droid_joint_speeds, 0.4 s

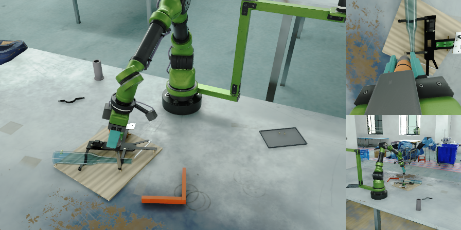R joints -18 24 -18 96 -28 63 55, 462 -33 154, 13 -28 -95, -90 -43 0, 35. Camera 1054 430 787, -73 -33 -60, -41 91 0

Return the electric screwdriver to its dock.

[0.00, -0.01, 0.00, -0.01, -0.01, 0.02, -0.01, 0.73]
